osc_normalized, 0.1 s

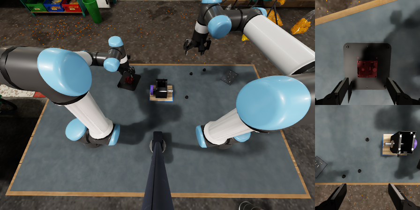R 516 -220 292, 0 0 -100, 0 100 0, 85. L 516 240 85, 0 -1 -100, -28 -96 1, 78. Camera -99 1 842, 43 0 -90, 1 -100 0

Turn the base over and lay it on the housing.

[0.000, 0.001, 0.000, 0.000, 0.000, 0.000, -1.00, 0.006, -0.004, -0.002, -0.005, -0.004, -0.013, -0.83]
